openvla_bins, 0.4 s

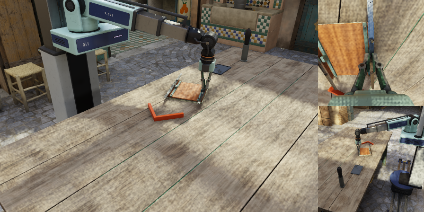R 230 -103 1304, 1 86 51, 95 16 -28, 7. Base. Camera 610, 0 -87 -50

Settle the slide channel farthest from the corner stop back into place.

128 128 128 128 128 128 21 128 128 128
